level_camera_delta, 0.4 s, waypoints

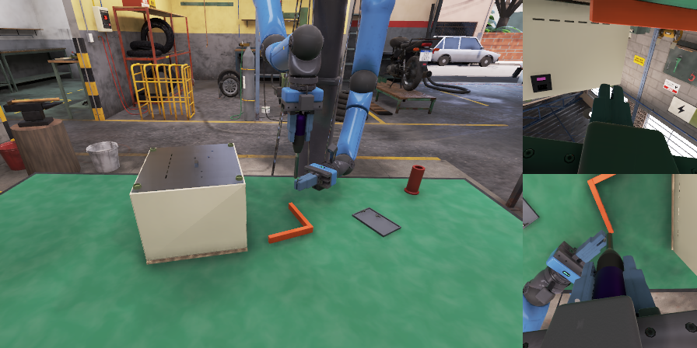R 102 237 678, 0 100 0, -99 0 -17, 31. L 119 398 698, -76 -1 -65, 65 -7 -76, 3. Base. Camera 492, 0 46 89, 100 -1 0

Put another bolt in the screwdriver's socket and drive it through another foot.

R500499500500500500490 L485499493506498504503 B500500500
